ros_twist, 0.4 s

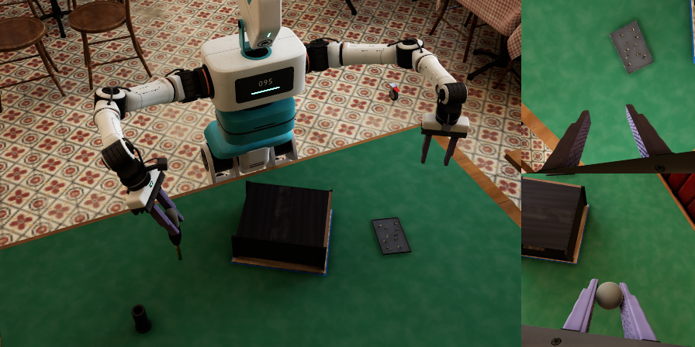R 550 -416 1096, 22 36 -91, 86 -51 0, 34. L 536 424 1018, 1 2 -100, -53 -85 -2, 59. Base. Camera 1447 -501 2160, -66 24 -71, 36 93 -2

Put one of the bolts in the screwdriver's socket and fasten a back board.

right_twist: {linear: {x: 0.020, y: 0.028, z: -0.001}, angular: {x: 0.00, y: 0.01, z: 0.06}}
right_gripper: {position: 0.001}
left_twist: {linear: {x: -0.022, y: 0.025, z: -0.001}, angular: {x: 0.00, y: 0.00, z: 0.04}}
left_gripper: {position: 0.059}
cmd_vel: {linear: {x: -0.001, y: 0.000}, angular: {z: 0.002}}
